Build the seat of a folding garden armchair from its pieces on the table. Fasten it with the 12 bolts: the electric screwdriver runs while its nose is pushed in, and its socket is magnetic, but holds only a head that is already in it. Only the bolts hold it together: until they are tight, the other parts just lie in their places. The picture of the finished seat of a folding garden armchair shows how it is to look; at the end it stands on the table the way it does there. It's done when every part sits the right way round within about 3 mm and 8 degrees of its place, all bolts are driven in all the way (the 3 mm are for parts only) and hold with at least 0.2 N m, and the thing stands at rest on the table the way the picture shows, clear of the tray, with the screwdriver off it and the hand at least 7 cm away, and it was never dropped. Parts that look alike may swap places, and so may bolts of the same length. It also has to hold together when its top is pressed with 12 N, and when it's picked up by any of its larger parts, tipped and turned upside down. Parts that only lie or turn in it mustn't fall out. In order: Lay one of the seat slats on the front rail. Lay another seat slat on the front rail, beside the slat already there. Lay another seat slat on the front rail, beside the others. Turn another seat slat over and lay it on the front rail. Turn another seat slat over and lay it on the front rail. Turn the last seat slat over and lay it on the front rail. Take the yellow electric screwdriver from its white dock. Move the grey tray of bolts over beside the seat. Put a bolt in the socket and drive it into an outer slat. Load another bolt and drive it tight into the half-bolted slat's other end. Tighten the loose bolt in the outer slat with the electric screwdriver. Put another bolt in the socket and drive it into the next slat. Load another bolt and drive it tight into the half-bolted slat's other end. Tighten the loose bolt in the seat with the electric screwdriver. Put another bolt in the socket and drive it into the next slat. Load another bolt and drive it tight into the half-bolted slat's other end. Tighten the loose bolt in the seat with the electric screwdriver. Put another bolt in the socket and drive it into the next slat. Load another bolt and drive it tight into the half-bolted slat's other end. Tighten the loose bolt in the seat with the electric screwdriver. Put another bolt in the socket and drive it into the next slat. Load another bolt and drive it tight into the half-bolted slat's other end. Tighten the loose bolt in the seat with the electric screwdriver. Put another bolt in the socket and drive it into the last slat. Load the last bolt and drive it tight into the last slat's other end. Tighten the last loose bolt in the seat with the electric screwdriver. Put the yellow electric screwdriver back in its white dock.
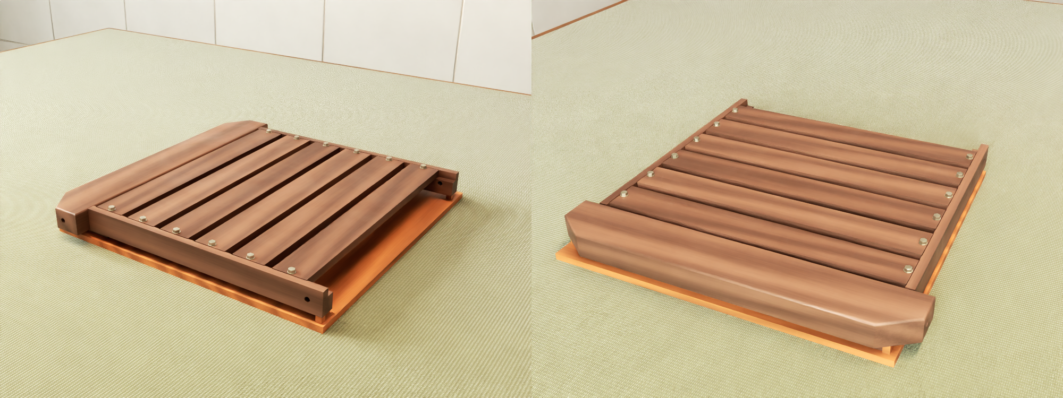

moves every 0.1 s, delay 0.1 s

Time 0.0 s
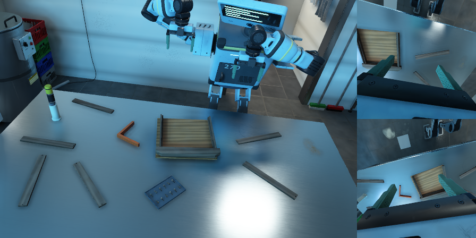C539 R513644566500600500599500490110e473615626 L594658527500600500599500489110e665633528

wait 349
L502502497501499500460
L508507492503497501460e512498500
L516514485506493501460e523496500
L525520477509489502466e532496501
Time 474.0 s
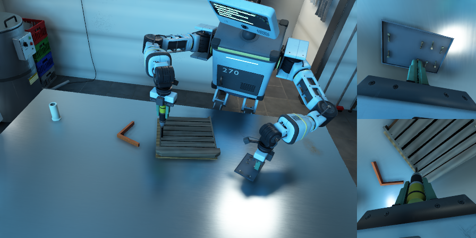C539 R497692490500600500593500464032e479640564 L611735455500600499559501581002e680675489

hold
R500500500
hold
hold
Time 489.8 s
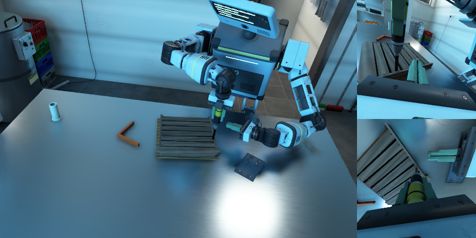C539 R561694492500600500593500464032e503638542 L576707500417515553554500584002e688704509

hold
R500504500
hold
hold
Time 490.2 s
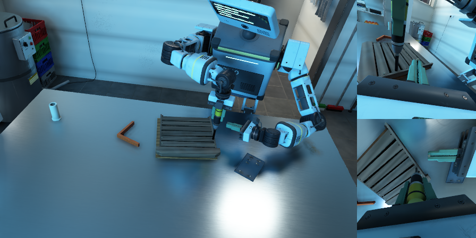C539 R561694492500600500593500464032e503638542 L576707500417515553554500584002e688704509

hold
R500504500
hold
hold
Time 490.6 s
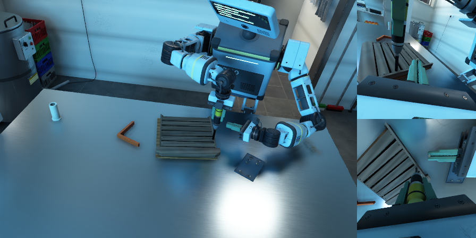C539 R561694492500600500593500464032e503638542 L576707500417515553554500584002e688704509

R500504500
hold
hold
hold
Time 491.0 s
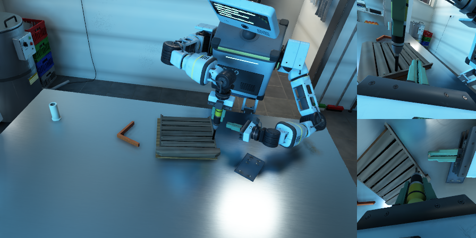C539 R561694492500600500593500464032e503638542 L576707500417515553554500584002e688704509

hold
hold
hold
hold
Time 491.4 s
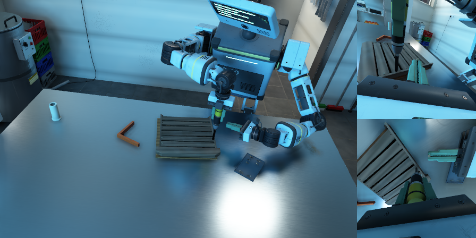C539 R561694492500600500593500464032e503638542 L576707500417515553554500584002e688704509

hold
hold
hold
hold
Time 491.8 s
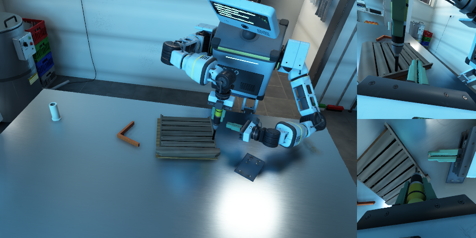C539 R561694492500600500593500464032e503638542 L576707500417515553554500584002e688704509

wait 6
R500504500501498500500
R500497500501496500500
R500476500
R501459500e503478503
R503458501 Le500500499
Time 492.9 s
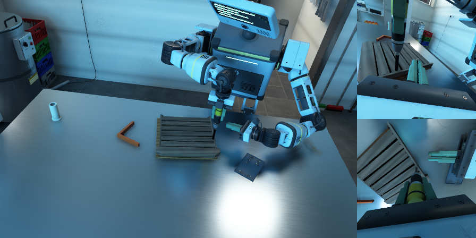C539 R561686492500600501594500467032e504634543 L576707499417515553554500584002e688704509

R506466503500501500500e506481502
R511464504500503500500
R517457505499503500500
R524473509
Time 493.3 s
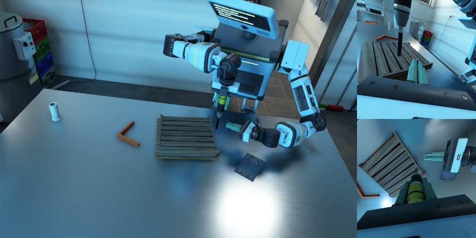C539 R564672493500600500594500465032e508625543 L576707499417515553554500584002e689705509

R527491510
R523501508
R515502505e508497497
R507501503
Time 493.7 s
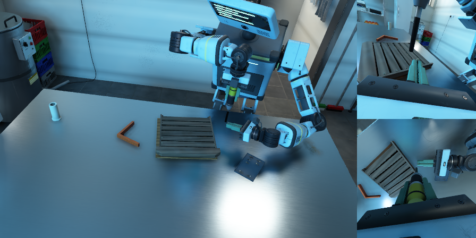C539 R575668496500600500593500464032e513623541 L576707499417515553554500584002e689704509

R502500501
hold
hold
hold
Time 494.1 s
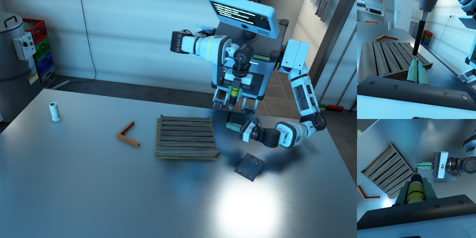C539 R576668497500600500593500464032e513623541 L576707499417515553554500584002e688704509

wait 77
R501500502
R502502504
R503503505
R503503505
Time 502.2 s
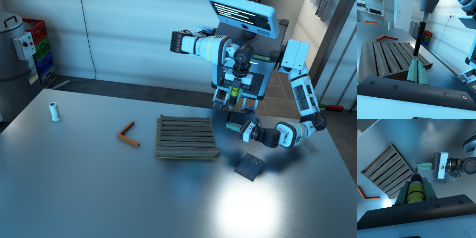C539 R576669498500600500593500464032e513623541 L576707499417515553554500584002e688704509

R502503504
R500504502
R500503500
R500501498
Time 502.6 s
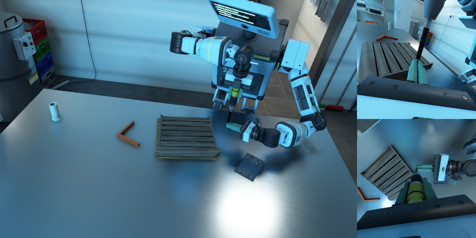C539 R577671499500600500593500464032e513624541 L576708499417515553554500584002e688704509

L500499500
R502500500
R502500502
R501500503
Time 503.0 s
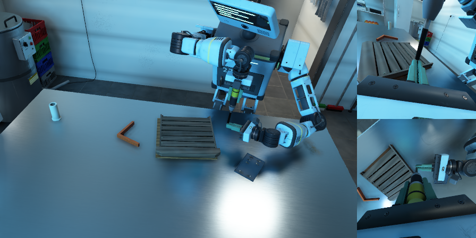C539 R577671498500600500593500464032e513624541 L576708499417515553554500584002e688704509

hold
R499500502
R498500501
R497501500
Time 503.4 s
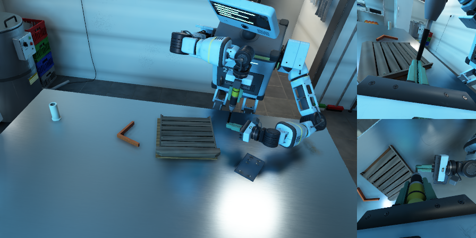C539 R577671499500600500593500464032e513624541 L576708499417515553554500584002e688704509

R497501499
R499501498
hold
R502501500
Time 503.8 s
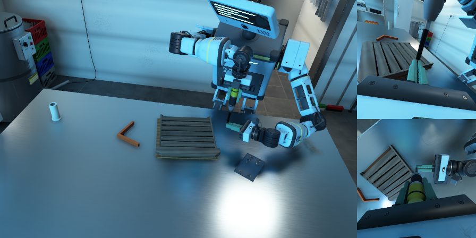C539 R576671499501600501593499464032e512624541 L576708499417515553554500584002e688704509

R502503500
R501506500
R500507499
hold
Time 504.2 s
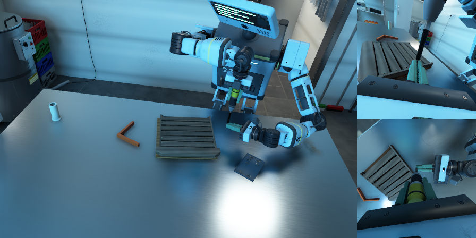C539 R577672499500600501593500464032e513625540 L576708499417516553554500584002e689704509

R500504500
hold
R500501500
R500498499
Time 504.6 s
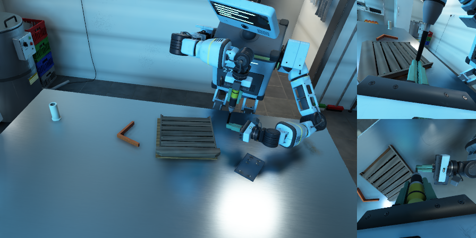C539 R577672499500600500593500464032e513625540 L576708499417516553554500584002e688704509

R500497499
hold
hold
R500500500
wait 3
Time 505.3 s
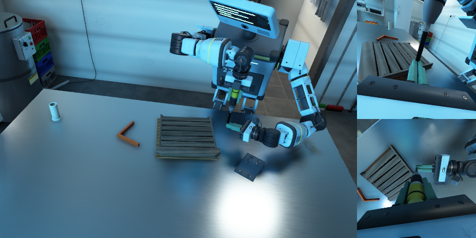C539 R577672499500600501593500464032e513625540 L576707499417515553554500584001e688704509

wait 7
L500500501500500500515
L500500501500500500510
L500500500
hold
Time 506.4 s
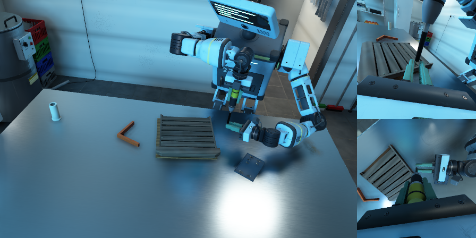C539 R577672499500600500593500464032e513625541 L576707500417515553554500584011e689704509

hold
hold
R500497500
R500490500
R497485501
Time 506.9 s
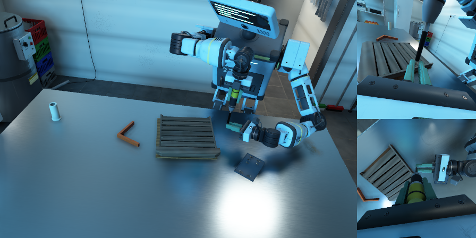C539 R577670499500600500593500464032e513624541 L576707499417515553554500584011e688704509

R487487502e491492508
R476496502 L501500499
R471513503 L507499495
R472527503 L513498490499500498500
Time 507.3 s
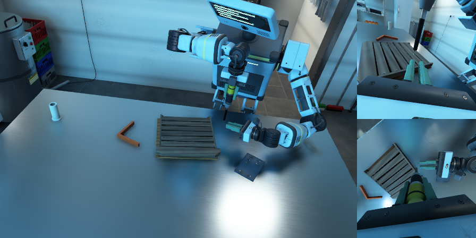C539 R567671500500600500593500464032e506624544 L578707498417515553554500584011e689705508

R478531502 L517504484495500492500
R484525501 L518509478489501485500
R490519501e491507503 L517516473483502476500
R494514501 L518520468479502468500
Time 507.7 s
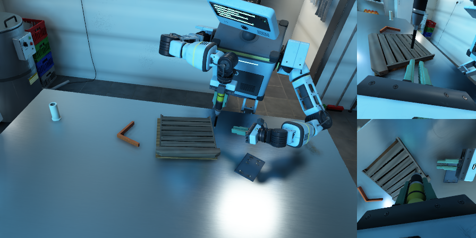C539 R561681500500600500593500464032e499630546 L584711490423540550555501583011e692695503

R497507500 L521522464476501464500
L524524463476501463500
L525519460475501463500
L526518461475501463500
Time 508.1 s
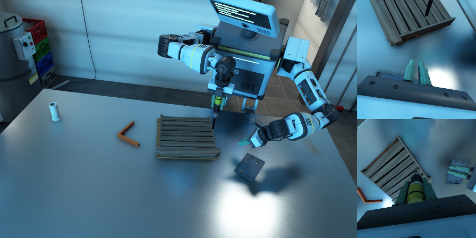C539 R560683500500600500593500464032e499631547 L594720474459587528558501582011e685679493

L524516465477501466500
L521514471481501472500
L514514481488501482500
L507514491494500491500
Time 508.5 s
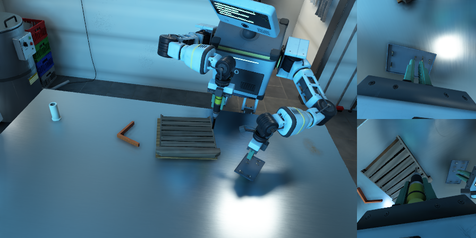C539 R560683500500600500593500464032e499631547 L603727461497600502558500581011e676673488

hold
L500503501
hold
hold
